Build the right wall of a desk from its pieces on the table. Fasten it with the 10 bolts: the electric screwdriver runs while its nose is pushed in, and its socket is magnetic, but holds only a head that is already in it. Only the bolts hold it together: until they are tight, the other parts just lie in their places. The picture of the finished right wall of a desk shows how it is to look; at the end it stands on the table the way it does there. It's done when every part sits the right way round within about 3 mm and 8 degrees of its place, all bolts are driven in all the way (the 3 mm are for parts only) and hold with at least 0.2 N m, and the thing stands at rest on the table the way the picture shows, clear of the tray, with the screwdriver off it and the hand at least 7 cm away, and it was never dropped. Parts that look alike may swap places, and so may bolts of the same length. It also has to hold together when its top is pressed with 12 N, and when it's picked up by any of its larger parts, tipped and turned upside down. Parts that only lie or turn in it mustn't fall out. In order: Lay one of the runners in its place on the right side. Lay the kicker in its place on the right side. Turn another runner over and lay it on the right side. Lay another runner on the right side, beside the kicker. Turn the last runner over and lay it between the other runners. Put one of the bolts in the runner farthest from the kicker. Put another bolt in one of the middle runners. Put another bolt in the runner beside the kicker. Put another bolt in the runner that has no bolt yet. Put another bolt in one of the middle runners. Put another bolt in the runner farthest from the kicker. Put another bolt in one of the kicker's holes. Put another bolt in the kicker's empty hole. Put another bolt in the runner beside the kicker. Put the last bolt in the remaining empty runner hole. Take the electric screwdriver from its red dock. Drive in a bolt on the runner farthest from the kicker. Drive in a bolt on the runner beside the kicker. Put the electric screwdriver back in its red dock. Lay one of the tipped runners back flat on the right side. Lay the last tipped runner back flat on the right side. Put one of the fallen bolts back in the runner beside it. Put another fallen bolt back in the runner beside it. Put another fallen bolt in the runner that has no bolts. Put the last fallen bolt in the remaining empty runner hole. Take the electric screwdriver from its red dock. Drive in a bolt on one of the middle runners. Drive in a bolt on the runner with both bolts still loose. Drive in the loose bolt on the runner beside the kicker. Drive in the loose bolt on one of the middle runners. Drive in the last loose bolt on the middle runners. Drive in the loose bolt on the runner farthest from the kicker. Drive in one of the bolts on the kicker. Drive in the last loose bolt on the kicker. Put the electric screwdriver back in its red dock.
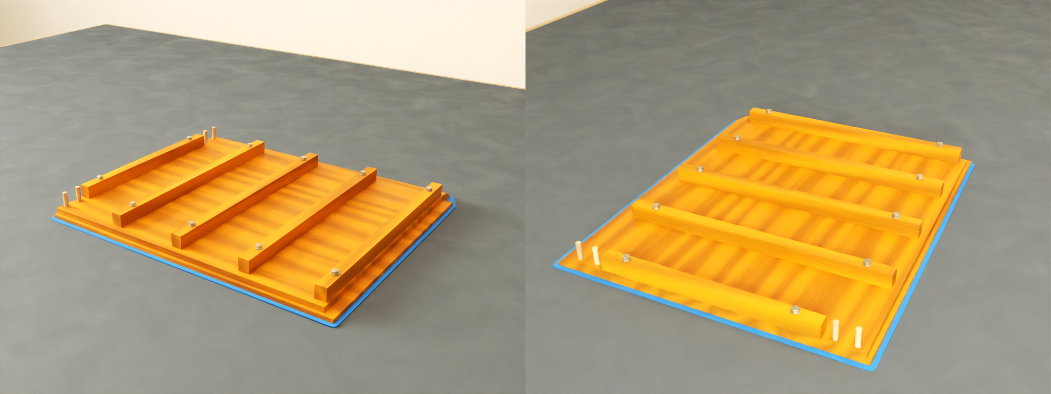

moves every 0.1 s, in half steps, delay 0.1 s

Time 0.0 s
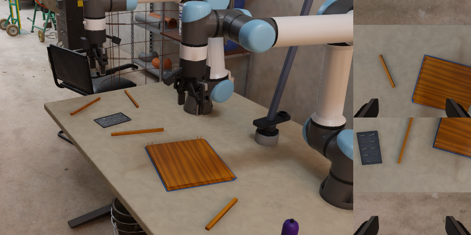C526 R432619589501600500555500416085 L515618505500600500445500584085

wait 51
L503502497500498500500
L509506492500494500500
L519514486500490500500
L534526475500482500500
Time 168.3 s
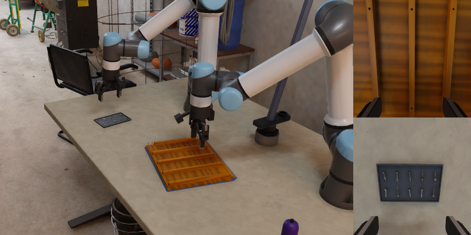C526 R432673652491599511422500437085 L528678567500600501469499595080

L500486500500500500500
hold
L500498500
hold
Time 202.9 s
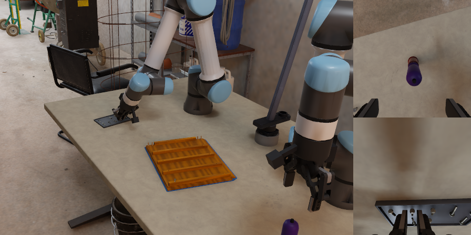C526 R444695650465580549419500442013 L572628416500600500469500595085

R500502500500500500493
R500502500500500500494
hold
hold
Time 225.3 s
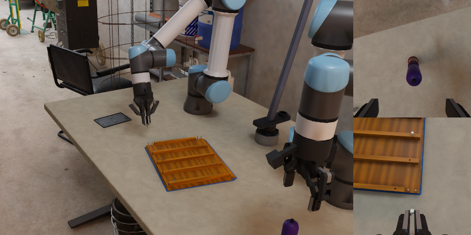C526 R478675598517591461408501462006 L572628416500600500469500595085

R537492427464506487500
R537498433465506488500
R530506444469506490500
R524516460476504492500
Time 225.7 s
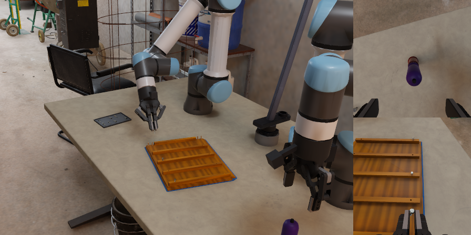C526 R486673582522577439406500467006 L572628416500600500469500595085

R513522475485502495500
R505522490
R501518499
hold
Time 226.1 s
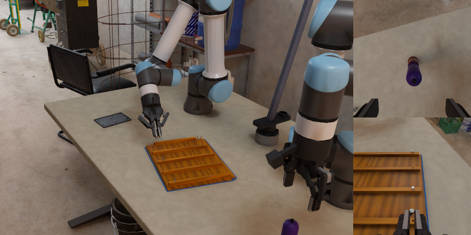C526 R489677576523569431405500468006 L572628416500600500469500595085

hold
hold
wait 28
R500502500
R499508499
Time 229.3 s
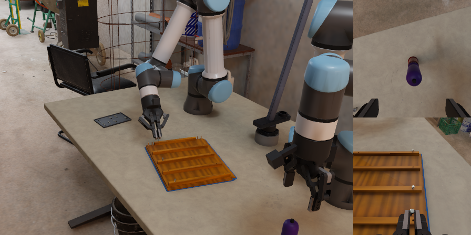C526 R489678577523568430405500469006 L572628416500600500469500595085

R499514499
R497526500
R497534500
R496534498
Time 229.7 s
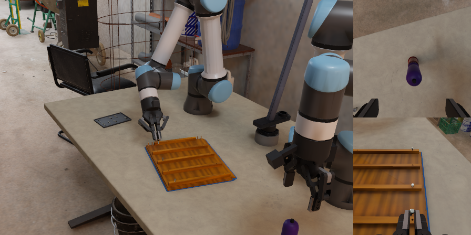C526 R489682576523568431405500469006 L572628416500600500469500595085

R497530497
R499522499
R500514500
R499508501
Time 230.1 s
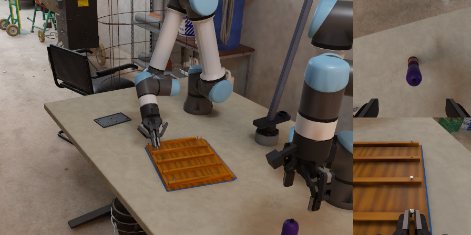C526 R488688576523568431405500468006 L572628416500600500469500595085

hold
hold
hold
hold
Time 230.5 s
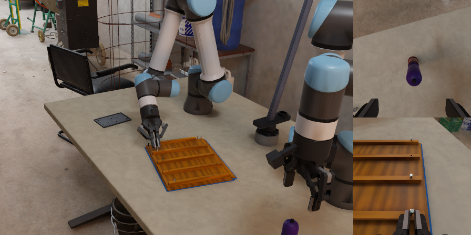C526 R488689576523568430405500469006 L572628416500600500469500595085

hold
hold
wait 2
R500502500
hold
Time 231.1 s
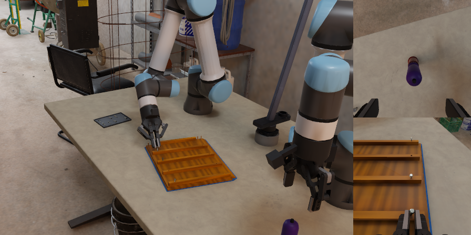C526 R488689576523568430405500469006 L572628416500600500469500595085

R499504499
R499504499500500500507
hold
R500500500
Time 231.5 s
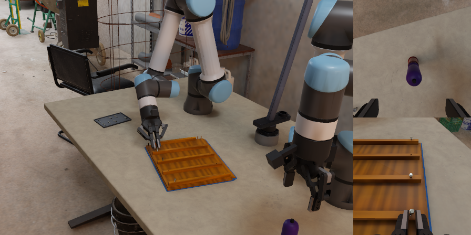C526 R488690576523568431405500469014 L572628416500600500469500595085

hold
hold
hold
hold
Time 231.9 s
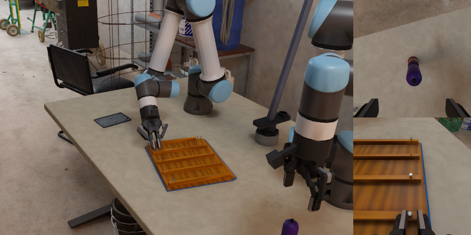C526 R488690576523568431405500469013 L572628416500600500469500595085

hold
hold
hold
hold
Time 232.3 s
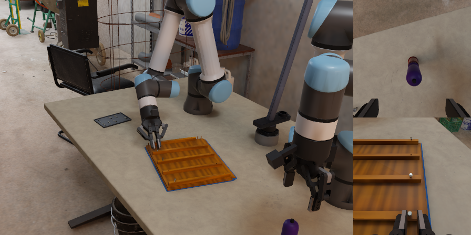C526 R488690576523568430405500469013 L572628416500600500469500595085

hold
hold
hold
hold
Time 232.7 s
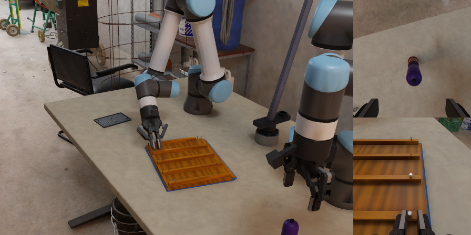C526 R488690576523568431405500469013 L572628416500600500469500595085

hold
hold
hold
hold
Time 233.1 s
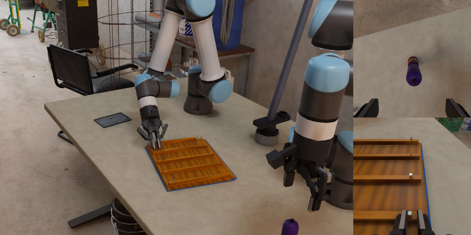C526 R488690576523568431405500469013 L572628416500600500469500595085

hold
hold
hold
hold
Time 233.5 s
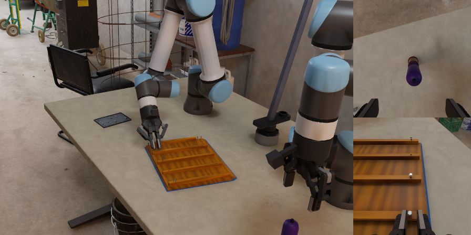C526 R488690576523568430405500469013 L572628416500600500469500595085

hold
hold
hold
hold
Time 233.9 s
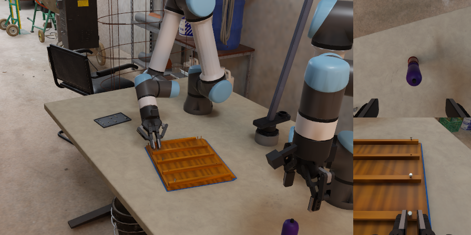C526 R488690576523568431405500469013 L572628416500600500469500595085

hold
hold
hold
hold
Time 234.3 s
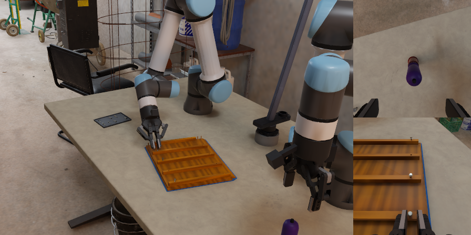C526 R488690576523568431405500469013 L572628416500600500469500595085

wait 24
R500498500
R500492503
R498482507
R494470511
R490464519503498500500
